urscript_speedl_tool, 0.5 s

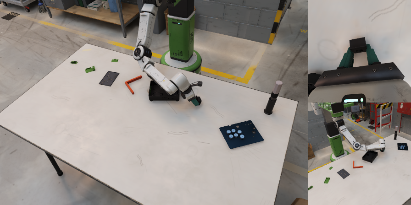R 158 1110 1037, 44 90 8, 19 -1 -98, 39. Base. Camera 1897, -7 73 68, 100 9 0

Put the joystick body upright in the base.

speedl(in_tool([0.073, 0.000, -0.108, -0.10, -0.36, -0.19]), a=5)
rq_move(167)
set_base([0.000, 0.000, 0.000])
